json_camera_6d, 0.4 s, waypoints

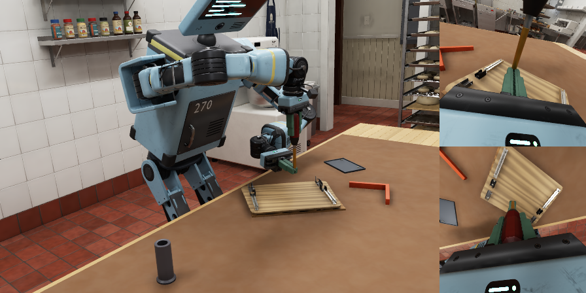R 247 -52 1377, 7 96 29, -69 25 -68, 30. L 251 80 1426, 48 37 -79, -88 19 -44, 2. Base. Camera 1352, -6 -96 -29
{"right": {"position": [0.247, -0.052, 1.377], "rotation": [0.722, 0.151, -0.675, -0.689, 0.254, -0.679], "gripper": 0.030}, "left": {"position": [0.251, 0.080, 1.426], "rotation": [0.017, -0.909, -0.417, -0.877, 0.187, -0.442], "gripper": 0.002}, "base": [0.000, 0.000, 0.000]}

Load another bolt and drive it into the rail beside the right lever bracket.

{"right": {"position": [0.247, -0.051, 1.377], "rotation": [0.683, 0.167, -0.711, -0.727, 0.250, -0.640], "gripper": 0.000}, "left": {"position": [0.250, 0.080, 1.426], "rotation": [0.017, -0.909, -0.417, -0.877, 0.187, -0.442], "gripper": 0.000}, "base": [0.000, 0.000, 0.000]}
